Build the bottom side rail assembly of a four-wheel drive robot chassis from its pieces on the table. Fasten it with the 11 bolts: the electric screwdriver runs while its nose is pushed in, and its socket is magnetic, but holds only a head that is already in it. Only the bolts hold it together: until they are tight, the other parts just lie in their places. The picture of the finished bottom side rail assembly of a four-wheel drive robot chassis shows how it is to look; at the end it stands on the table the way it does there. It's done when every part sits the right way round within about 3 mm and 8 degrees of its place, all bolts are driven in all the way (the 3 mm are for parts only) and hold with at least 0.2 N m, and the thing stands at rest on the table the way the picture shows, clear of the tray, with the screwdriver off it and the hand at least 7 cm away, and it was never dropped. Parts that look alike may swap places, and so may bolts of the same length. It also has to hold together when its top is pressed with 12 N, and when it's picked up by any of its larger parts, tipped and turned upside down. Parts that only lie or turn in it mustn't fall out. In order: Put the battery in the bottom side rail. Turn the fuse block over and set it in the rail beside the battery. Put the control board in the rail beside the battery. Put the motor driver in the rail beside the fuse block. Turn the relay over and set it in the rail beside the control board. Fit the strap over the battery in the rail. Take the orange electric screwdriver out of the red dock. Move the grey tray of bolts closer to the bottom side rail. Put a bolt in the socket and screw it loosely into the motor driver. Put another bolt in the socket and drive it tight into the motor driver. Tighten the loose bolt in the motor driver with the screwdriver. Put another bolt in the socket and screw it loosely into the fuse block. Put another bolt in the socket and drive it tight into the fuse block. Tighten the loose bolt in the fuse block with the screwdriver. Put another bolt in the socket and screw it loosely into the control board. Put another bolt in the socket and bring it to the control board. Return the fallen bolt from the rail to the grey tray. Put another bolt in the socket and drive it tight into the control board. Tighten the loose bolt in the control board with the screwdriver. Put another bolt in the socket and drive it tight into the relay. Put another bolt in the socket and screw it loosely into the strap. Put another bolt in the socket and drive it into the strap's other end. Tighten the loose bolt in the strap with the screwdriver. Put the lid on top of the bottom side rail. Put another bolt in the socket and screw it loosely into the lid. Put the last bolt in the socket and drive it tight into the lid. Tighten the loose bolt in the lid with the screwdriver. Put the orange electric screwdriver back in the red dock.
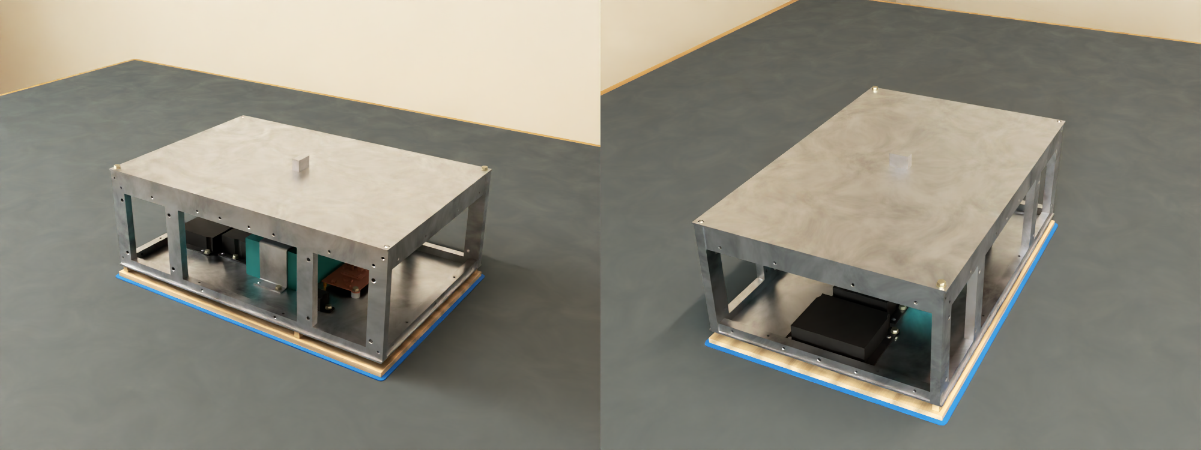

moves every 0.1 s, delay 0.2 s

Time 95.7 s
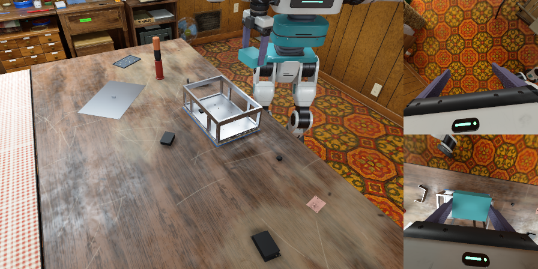C540 R552622514498600501548502412098e513574579 L750631547504595470402510518128e767592632

R491499504500503500500 L494500490500502500500 B489500557
R489499504 L494500489500502500500 B489499552
R487499505500502500500 L492499489500503500500 B490499546
R487499505500503500500 L492499489500503500500 B492500540
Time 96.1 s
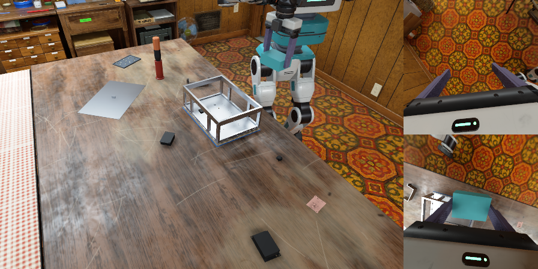C540 R573622509498600501561502421098e524574565 L764631573510595471401511502128e767590662

R487499505500503500500 L493500487500502500500 B494500533
R486499505500503500500e488498509 L494501486500502500500 B495500526
R484499505500503500500 L493500485500503500500 B496500519
R483499505500503499500 L492499485500504500500 B497500512
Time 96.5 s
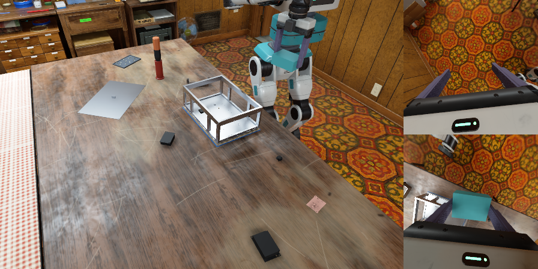C540 R583622509498600501567502426098e530574558 L768631587512595472401511494128e764586680

R484499505500503500500 L492500484500503500500
R483499505500503500500 L492500483500503500500 B504500496
R482499506500504500500 L491500482500504500500 B510500487
R481500506501504500500 L491500481500504500500 B517500477
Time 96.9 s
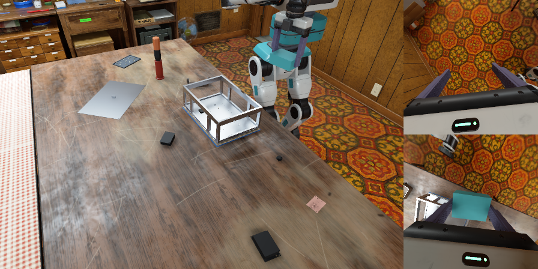C540 R580622511498600500566501425098e528575560 L766631585511595472401511496128e764583679

R480500507501504500500 L490500480500504500500 B524499468
R481499509500504500500 L489500480500504500500 B530499459
R482499509500504500500 L488500481500504500500 B536498451
R484499509501504500500 L488500484499504500500e498490486 B541498444
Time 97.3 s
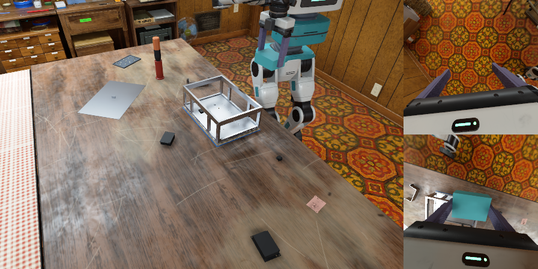C540 R560622511499600501553501415098e516577567 L756631553506595470401511513128e769578646

R485500509501504500500 L490500486499504500500 B546497438
R487500510500503500500 L490499487500503500500 B550497432
R489499509500503500500 L490500489500503500500 B554497427
R492499508 L491500491 B556496424
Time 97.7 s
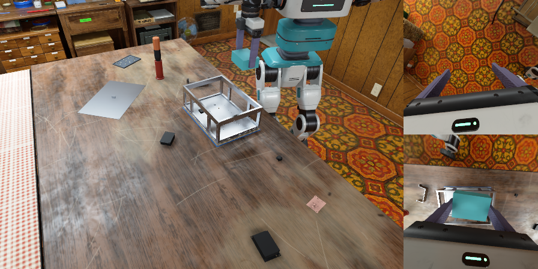C540 R534622512499600501531501405098e504579576 L735631506499595469407510536128e769574595

R494499507501502500500 L492500493500502500500 B558496421
R495499507 L493500496500502500500 B559495419
R496500505500501500500 L494500498 B559495419
R498499503 L497500499 B559496420
